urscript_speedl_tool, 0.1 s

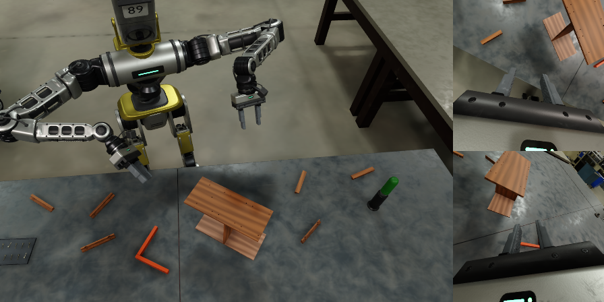R -249 883 580, 69 47 -55, -19 -62 -76, 30. L 112 815 777, 16 91 -39, -92 0 -38, 50. Base. Camera 1880, 2 78 62, 100 -3 0

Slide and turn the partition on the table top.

speedl(in_tool([0.015, -0.015, 0.023, -0.06, 0.10, -0.20]), a=5) # right
rq_move(186) # right
speedl(in_tool([0.000, 0.000, 0.000, 0.00, 0.00, 0.00]), a=5) # left
rq_move(140) # left
set_base([0.000, 0.000, 0.00])
